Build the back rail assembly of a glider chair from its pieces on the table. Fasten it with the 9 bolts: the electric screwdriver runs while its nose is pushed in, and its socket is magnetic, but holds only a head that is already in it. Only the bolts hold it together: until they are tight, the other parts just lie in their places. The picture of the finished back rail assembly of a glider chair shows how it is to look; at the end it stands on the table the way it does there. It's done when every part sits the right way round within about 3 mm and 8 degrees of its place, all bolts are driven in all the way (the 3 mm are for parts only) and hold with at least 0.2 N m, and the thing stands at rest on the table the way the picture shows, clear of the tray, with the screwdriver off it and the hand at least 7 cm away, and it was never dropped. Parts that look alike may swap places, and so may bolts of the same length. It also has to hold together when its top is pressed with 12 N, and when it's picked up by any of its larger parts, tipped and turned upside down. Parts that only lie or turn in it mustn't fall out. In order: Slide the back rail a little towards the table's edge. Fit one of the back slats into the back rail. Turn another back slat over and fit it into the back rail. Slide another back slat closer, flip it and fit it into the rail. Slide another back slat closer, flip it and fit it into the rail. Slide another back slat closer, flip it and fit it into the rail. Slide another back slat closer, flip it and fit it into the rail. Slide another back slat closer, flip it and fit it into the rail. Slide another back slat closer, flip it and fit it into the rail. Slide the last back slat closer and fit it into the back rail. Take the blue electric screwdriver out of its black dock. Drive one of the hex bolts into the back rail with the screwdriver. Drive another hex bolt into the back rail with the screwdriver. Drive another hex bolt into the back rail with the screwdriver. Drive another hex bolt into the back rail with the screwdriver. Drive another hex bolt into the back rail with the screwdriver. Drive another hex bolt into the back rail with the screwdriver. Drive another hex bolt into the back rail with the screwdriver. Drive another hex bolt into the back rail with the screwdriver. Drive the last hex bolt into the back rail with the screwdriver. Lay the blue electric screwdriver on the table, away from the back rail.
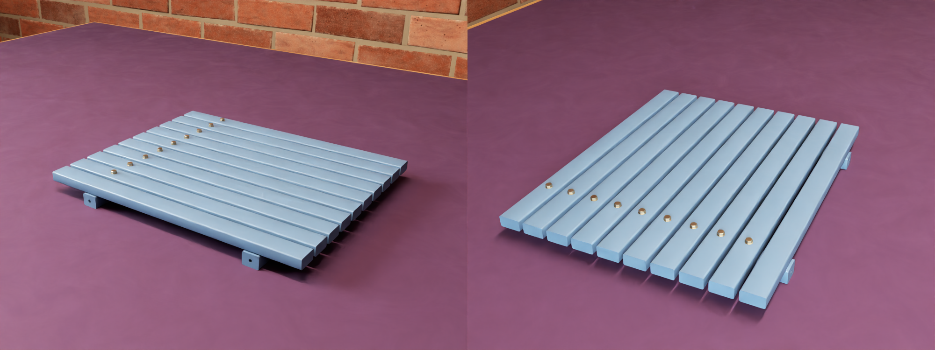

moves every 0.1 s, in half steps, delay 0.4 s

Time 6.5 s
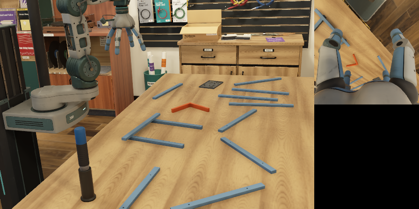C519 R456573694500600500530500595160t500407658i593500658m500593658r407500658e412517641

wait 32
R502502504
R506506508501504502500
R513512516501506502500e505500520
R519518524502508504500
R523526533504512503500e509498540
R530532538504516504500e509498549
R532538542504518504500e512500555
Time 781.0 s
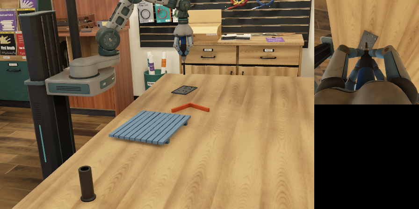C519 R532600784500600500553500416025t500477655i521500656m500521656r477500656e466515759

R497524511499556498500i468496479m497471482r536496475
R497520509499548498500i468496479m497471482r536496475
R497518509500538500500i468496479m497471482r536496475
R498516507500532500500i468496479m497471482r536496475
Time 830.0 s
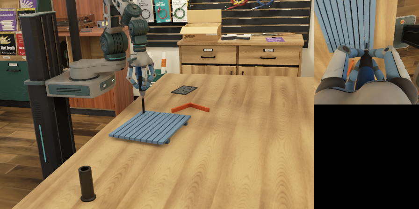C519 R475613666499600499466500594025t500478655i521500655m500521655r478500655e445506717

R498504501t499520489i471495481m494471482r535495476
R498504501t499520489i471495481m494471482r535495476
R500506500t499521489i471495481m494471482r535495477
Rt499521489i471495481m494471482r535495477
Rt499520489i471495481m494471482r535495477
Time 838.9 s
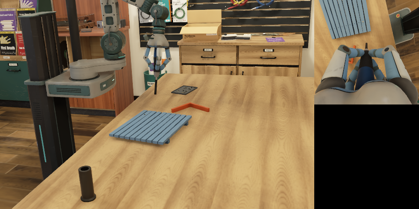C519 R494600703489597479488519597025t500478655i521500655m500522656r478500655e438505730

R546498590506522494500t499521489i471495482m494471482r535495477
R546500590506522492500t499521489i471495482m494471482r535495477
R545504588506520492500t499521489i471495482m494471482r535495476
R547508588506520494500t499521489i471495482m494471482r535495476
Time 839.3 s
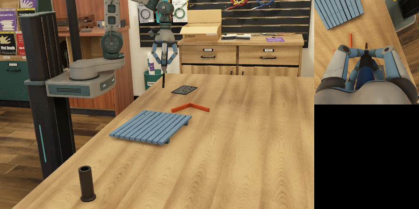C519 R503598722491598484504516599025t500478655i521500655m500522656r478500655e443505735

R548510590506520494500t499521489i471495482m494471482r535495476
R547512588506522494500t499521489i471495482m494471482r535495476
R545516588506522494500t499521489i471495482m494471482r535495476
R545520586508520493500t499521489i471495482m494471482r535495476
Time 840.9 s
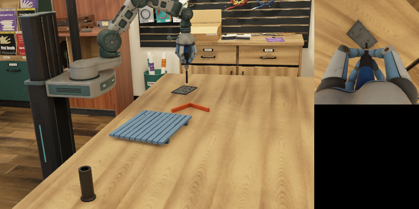C519 R535612784499600499553501585025t500478655i521500655m500522656r478500655e472521760

Rt499521489i471495482m494471482r535495477
Rt499521489i471495482m494471482r535495477
Rt499521489i471495482m494471482r535495477
Rt499521489i471495482m494471482r535495477
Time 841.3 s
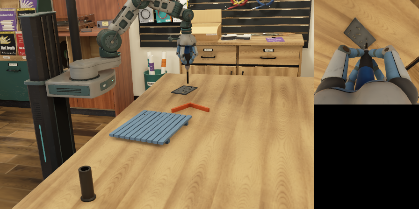C519 R536614786500600500555500584025t500478655i521500655m500522656r478500655e473523761

Rt499521489i471495482m494471482r535495477
Rt499521489i471495482m494471482r535495477
Rt499521489i471495482m494471482r535495477
Rt499521489i471495482m494471482r535495477
Rt499521489i471495482m494471482r535495477
Rt499521489i471495482m494471482r535495477
Rt499521489i471495482m494471482r535495477
Rt499521489i471495482m494471482r535495477
Rt499521489i471495482m494471482r535495477
Rt499521489i471495482m494471482r535495477
Rt499521489i471495482m494471482r535495477
Rt499521489i471495482m494471482r535495477
Rt499521489i471495482m494471482r535495477
Rt499521489i471495482m494471482r535495477
Rt499521489i471495482m494471482r535495477
Rt499521489i471495482m494471482r535495477
Rt499521489i471495482m494471482r535495477
Rt499521489i471495482m494471482r535495477
Rt499521489i471495482m494471482r535495477
Rt499521489i471495482m494471482r535495477
Rt499521489i471495482m494471482r535495477
Rt499521489i471495482m494471482r535495477
Rt499521489i471495482m494471482r535495477
Rt499521489i471495482m494471482r535495477
Rt499521489i471495482m494471482r535495477
Rt499521489i471495482m494471482r535495477
Rt499521489i471495482m494471482r535495477
Rt499521489i471495482m494471482r535495477
Rt499521489i471495482m494471482r535495477
R496502499t499521489i471495482m494471482r535495477
R491510499t499521489i471495482m494471482r535495477
R489516497498500501500t499521489i471495482m494471482r535495477
R491516497t499521489i471495482m494471482r535495477
R493512498t499521489i471495482m494471482r535495477
R496506499t499521489i471495482m494471482r535495477
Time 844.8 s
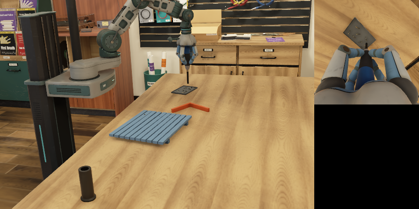C519 R536614786500600500555499584025t500478655i521500655m500522656r478500655e473523761

R497504499t499521489i471495482m494471482r535495477
R498504501t499521489i471495482m494471482r535495477
R500504500t499521489i471495482m494471482r535495477
R500504500t499521489i471495482m494471482r535495477
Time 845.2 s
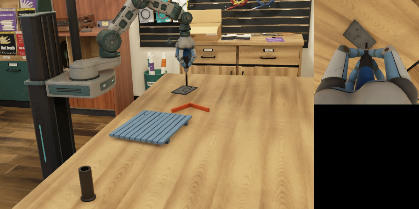C519 R534618785500600500555500584025t500478655i521500655m500522656r478500655e473523761

R500502500500512500500t499521489i471495482m494471482r535495477
R500500500500530500500t499521489i471495482m494471482r535495477e497506509
R501500502500544500500t499521488i471495481m494471481r535495477
R499500504500552500500t499521489i471495482m494471482r535495477
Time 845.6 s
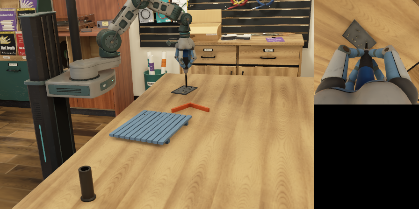C519 R534619785500600500555500584025t500478655i521500655m500522656r478500655e473523762

R501500502500558500500t499521488i471495481m494471481r534495477
R499500503500562500500t499521489i471495481m494471481r534495477
R499500504500566500500t499521489i471495482m494471482r535496477
R497500505502568499500t499521489i471495481m494471481r535496477
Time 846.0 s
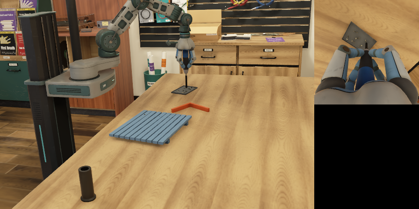C519 R534619786500600500569500572025t500478655i521500655m500522655r478500655e473524763

R497500505502570499500t499521489i471495481m494471481r534496477
R497500503500572500500t499521489i471495481m494471481r534495478
R496500506500574500500t499521489i471495482m494471482r534496478
R494500506500574500500t499521489i471495482m494471482r535496478
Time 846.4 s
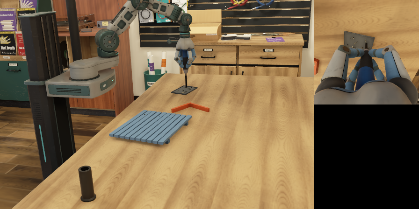C519 R534619786500600499594500535025t500478655i521500655m500522655r478500655e472525764

R494500506500574500500t499521489i471495482m494471482r535496478
R494500506500572500500t499521488i471495481m494471481r535496477
R491500505502570499500t499521489i471495482m494471482r534496478
R489500506502566499500t499521489i471495482m494471482r534496478
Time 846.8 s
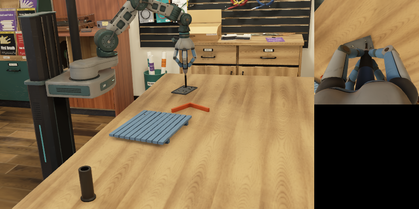C519 R533619787500600500599500483025t500478655i521500655m500522655r478500655e471525765

R491500505500564500500t499521489i471495482m494471482r534496478e489504510
R491500505500560500500t499521489i471495482m494471482r535496477
R491500505500554500500t499521489i471495482m494471482r535496477
R490500503500548500500t499521489i471495482m494471482r535496477
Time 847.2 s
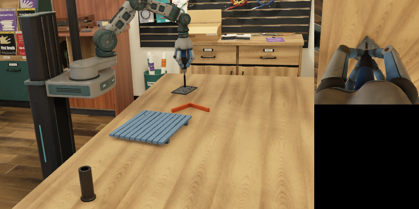C519 R532619789500600500576500435025t500478655i521500655m500522655r478500655e469525766

R494500502501534502500t499521488i471495481m494471481r535496477
R497500503501516502500t499521488i471495481m494471481r535496477
R500500500t499521488i471495481m494471481r535496477
Rt499521489i471495482m494471482r534496478
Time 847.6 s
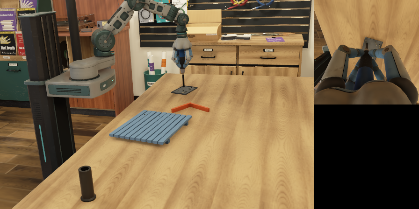C519 R530619790500600500542499409025t500478655i521500655m500522655r478500655e467525768

Rt499521489i471495482m494471482r534496478
Rt499521489i471495482m494471482r534496477
Rt499521489i471495482m494471482r535496477
Rt499521489i471495482m494471482r535496477
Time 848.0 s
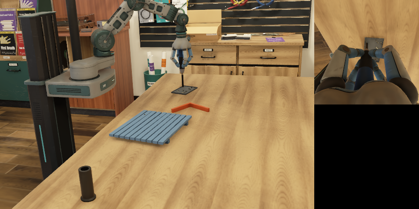C519 R529619790500600500527500404025t500478655i521500655m500522655r478500655e467525768

Rt499521489i471495482m494471482r535496477
R500500500500502500500t499521489i471495482m494471482r534496478
R500500500500520500500t499521489i471495482m494471482r534496478
R498500501500536500500t499521489i471495482m494471482r534496477
R498498501500528500500t499521489i471495482m494471482r535496477
R500496500t499521489i471495482m494471482r535496477
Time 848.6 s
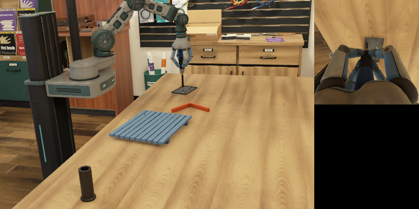C519 R529619790500600500527500404025t500478655i521500655m500522655r478500655e467525768

R500490500t499521489i471495482m494471482r535496477
R499486498502500499500t499521489i471495482m494470482r534496478
R497486490507498496500t499521489i471495482m494470482r534496478
R493490479513496494500t499521489i471495482m494470482r535496477
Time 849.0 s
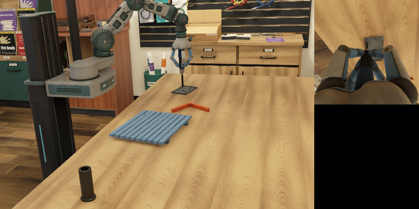C519 R529619790500600500510500400025t500478655i521500655m500522655r478500655e466525769

R487490466520494491500t499521489i471495482m494470482r535496477
R482490457528492489500t499521489i471495482m494470481r535496477
R476496447535490484500t499521489i471495482m494470481r535496477
R473504437542488480500t499521489i471495482m494470481r535496477
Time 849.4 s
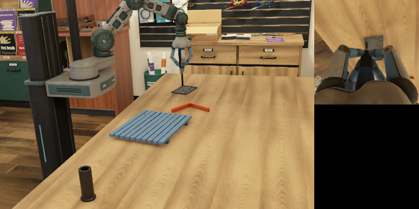C519 R529618790501600501510501400025t500478655i521500655m500522656r478500655e465524767

R468514428549486476500t499521489i471495482m494470481r535496477
R467522423554486472500t499521489i471496482m494470481r535496477e508504401
R467534424555486469500t499521489i471496482m494470481r535496477
R470542432553488470500t499521489i471496482m494470481r535496477
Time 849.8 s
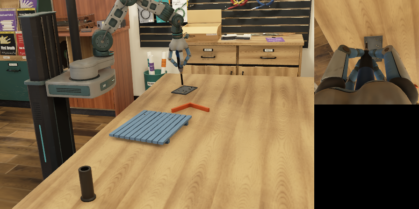C519 R525617782509598520516519403025t500478655i521500655m500522656r478500655e459517757

R476546440548490472500t499521489i471496482m494470481r535496477
R480546452540492474500t499520489i471496482m494470481r535496477
R484542463532494477500t499520489i471496482m494470481r535496477
R489538472527496481500t499520489i471496482m494470481r535496477
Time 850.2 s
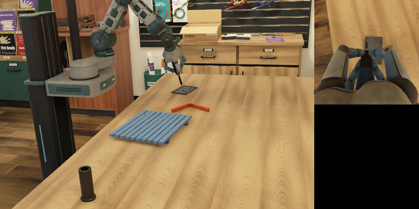C519 R519621768523580555532547418025t500478655i521500655m500522656r478500655e460517737

R491532478521496487500t499520489i471496482m494470481r535496477
R493524485516498491500t499520489i471496482m494470481r535496477
R495518491510498493500t499520489i471496482m494470481r535496477
R496512493507500496500t499520489i471496482m494470481r535496477
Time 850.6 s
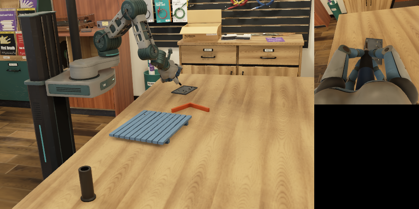C519 R515630759532555577547561437024t500478655i521500655m500522656r478500655e470533709

R496508493505500496500t499520489i471496482m494470481r534496477
R496506495t499520489i471496482m494470481r534496477
R499502498t499520489i471496482m494470481r535496477
Rt499520489i471496482m494470481r535496477
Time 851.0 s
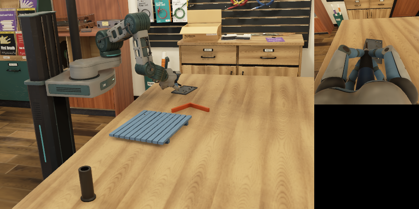C519 R514635755534542584554565446024t500478655i521500655m500522656r478500655e473547697

Rt499520489i471496482m494470481r535496477
Rt499520489i471496482m494470480r535496477
Rt499520489i471496482m494470480r534496477
Rt499520489i472496482m494470480r534496477
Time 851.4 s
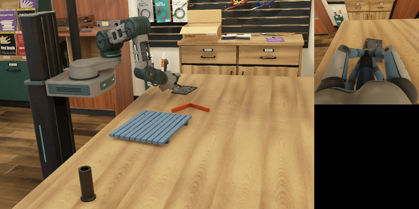C519 R513637755535539585555565447024t500478655i521500655m500522656r478500655e473550694

Rt499520489i472496482m494470480r535496477
Rt499520489i472496482m494470481r535496477
Rt499520489i472496482m494470480r535496477
Rt499520489i472496482m494470480r534496477
Rt499520489i472496482m494470480r534496477
Rt499520489i472496482m494470480r535496477
Rt499520489i472496482m494469480r535496476
Rt499520489i472496482m494469480r535496477
Rt499520489i472496482m494469480r534496477
Rt499520489i472496482m494469480r534496477
Rt499520489i472496482m494469480r535496477
R501500504t499520489i472496482m494469480r535496476
R506504511t499520489i472496482m494469480r535496477
R509508516t499520489i472496482m494469480r534496477
R512508517t499520489i472496482m494469480r534496477
R509506516t499520489i472496482m494469480r535496477
R506504511t499520489i472496482m494469480r535496476
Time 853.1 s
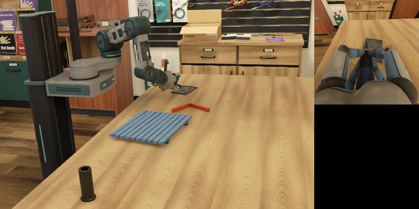C519 R514637755535539585555565447024t500478655i521500655m500522655r478500655e473550694

R504504507t499520489i472496482m494469480r535496477
R504504505t499520489i472496482m494469480r534496477
R502506506t499520489i472496482m494469480r534497477
R501504504t499520490i472496483m494469480r535497477
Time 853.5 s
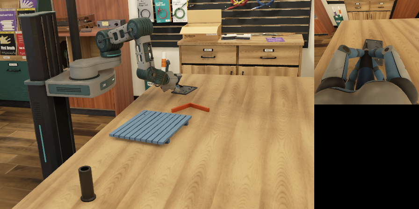C519 R516639758535539585555565447024t500478655i521500655m500522655r478500655e476552697

R502502506t499520489i472496482m494469480r535497476
R502502508t499520490i472496483m494469480r535497477
R502500508t499520490i472496483m494469480r535497477
R501498504t499520490i472496483m494469480r535497477
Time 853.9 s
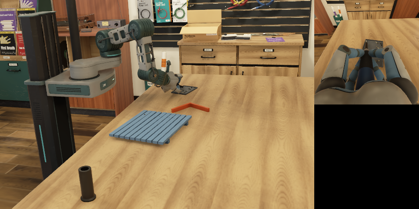C519 R516640760535539585555565447024t500478655i521500655m500522655r478500655e477553697

R501498504t499520490i472496483m494469480r536497476
R501500504t499520490i472496483m494469480r535497476
R499500504t499520490i472496483m494469480r535497477
R499500504t499520490i472496483m494469480r535497477
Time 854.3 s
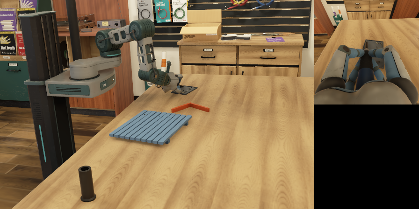C519 R517641761535539585555565447024t500478655i521500655m500522656r478500656e478554698

R497498505t499519490i472497483m494469480r536497476
R496498508t499519490i472497483m494469480r536497476
R496498506t499519490i472497483m494469480r536497476
Rt499519490i472497483m494469480r535497477
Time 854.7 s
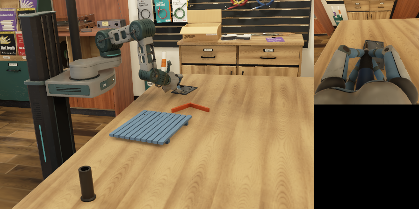C519 R517641762535539585555565447024t500478655i521500655m500522655r478500656e478554699

Rt499519490i472497483m494469480r535497477
Rt499519490i472497483m494469480r535497477
Rt499519490i472497483m494469480r536497476
Rt499519490i472497483m494469480r536497476
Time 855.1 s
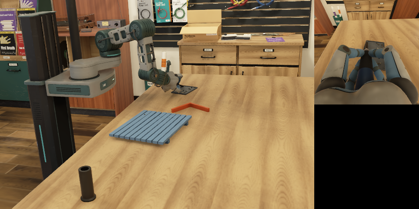C519 R517640763535539585555565447024t500478655i521500655m500522655r478500656e478553699

R499500503498496494500t499519490i472497483m494469480r535497476
R499500504493492485500t499519490i472497483m494469480r535497477
R501500504488486475500t499519490i472497483m493469480r535497476
R501500502484482465500t499519490i472497483m493469480r535497476e492504513
R499500503483480459500t499519490i472497483m493469480r535497476
R499500504481478454500t499519490i472497483m493469480r536497476
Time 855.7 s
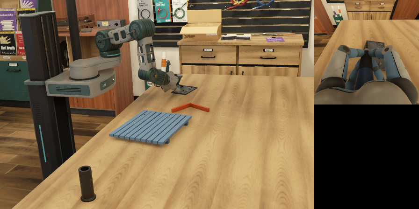C519 R516640763535539585557563447024t500478655i521500655m500522655r478500656e478554699

R499498504480476452500t499519490i472497483m493469480r536497476
R499500503480476452500t499519490i472497483m493469480r535497477
R499500503480476452500t499520490i472497483m493469480r535497477
R499500503478476450500t499520490i472497483m493469480r536497476e486506515
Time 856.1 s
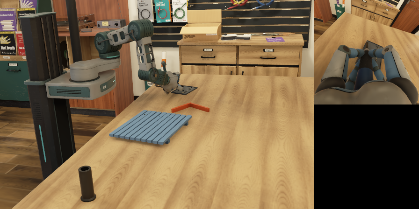C519 R516640763535539585577539450024t500478655i520500655m500522655r478500656e476554701

R498498501478478450500t499520489i472497483m493469480r536497475
R499498503480478452500t499520489i473497483m493469480r536497475
R499498503480476452500t499520489i473497483m493469480r536497476
R500500500478476452500t499520489i472497483m493469480r535497476
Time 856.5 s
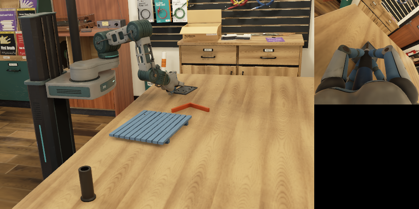C519 R516641764535539585592502461024t500478656i520500655m500521655r478500656e474555703

R499500503478478452500t499520489i473497483m493469480r535497476
R498500501479478454500t499520489i473497483m493469480r535497476e485508513
R500500500481476454500t499520489i473497483m493469480r535497476
R501500502478476452500t499520489i473497483m493469480r536497476
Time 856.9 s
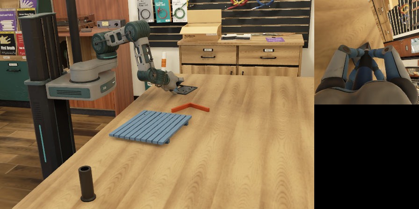C519 R516641764535539585591464479024t500478656i521500655m500521655r478500656e472556705

R500502500479480454500t499520489i472497483m493469480r534497477
R498498501482480457500t499520489i473497483m493470480r534497477
R498498501484482465500t499520489i473497483m493470480r535497476
R500500500486486471500t499520489i472497483m493470480r534497477
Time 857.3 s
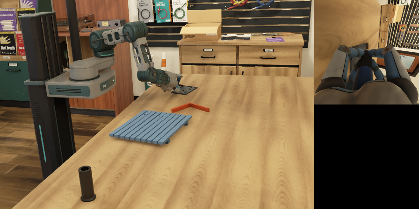C519 R516641764535539585574433501024t500478656i521500655m500521655r478500655e469557708

R502496499491490480500t499520489i472497483m493470481r534497478
R504492499494494487500t499520489i472497483m493470481r533497478
R508484498494496494500t499520489i472497483m493470481r534497478
R505476496491498497500t499520489i472497483m493470481r534497477
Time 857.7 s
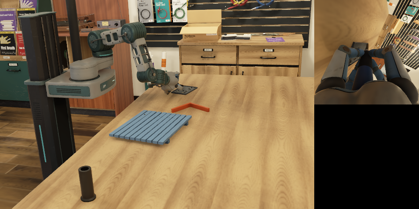C519 R516641764535539585550415519024t500478656i521500655m500521655r478500655e467558709

R504472499488498502500t499520489i472497483m493470481r535497477
R506470498484498503500t499520489i472497483m493470481r535497477e483454533
R509464501481498506500t499520489i472497483m493470481r534497477
R509456503475498508500t499520489i472497483m493470481r534497477
